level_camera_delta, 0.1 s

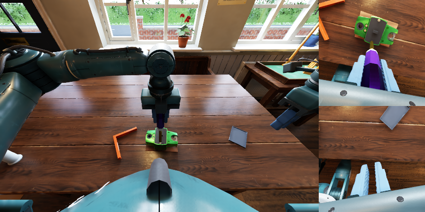R 349 248 188, -1 100 0, 96 1 28, 14. L 4 299 250, 0 100 0, 100 0 2, 28. Base. Head 0 43. Camera 533, 0 68 73, 100 0 0

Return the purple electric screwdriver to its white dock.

R500500500 L500484500500500500473 B500500500
